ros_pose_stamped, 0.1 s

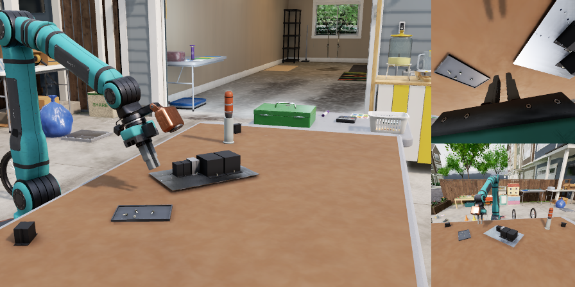R 615 -200 93, 42 -7 -91, 18 98 1, 14. Camera 1116 -1372 475, -25 94 -25, 97 26 0
pose: {position: {x: 0.6151, y: -0.1996, z: 0.0927}, orientation: {x: 0.087, y: 0.972, z: -0.015, w: 0.217}}
gripper: {position: 0.0138}

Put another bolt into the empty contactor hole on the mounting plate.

pose: {position: {x: 0.6124, y: -0.2308, z: 0.0910}, orientation: {x: 0.169, y: 0.952, z: -0.045, w: 0.252}}
